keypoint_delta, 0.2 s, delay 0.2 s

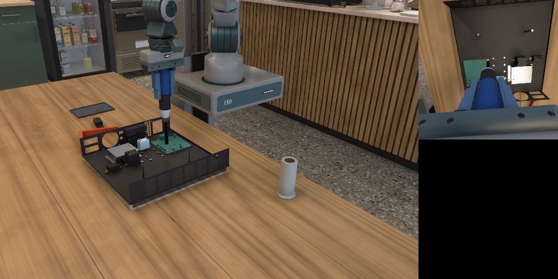R -124 336 994, 0 100 -1, -78 -1 -62, 32. Base. Camera 1304, 0 43 90, 100 0 0

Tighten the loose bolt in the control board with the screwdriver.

R501519501475500480525500520 B500500500
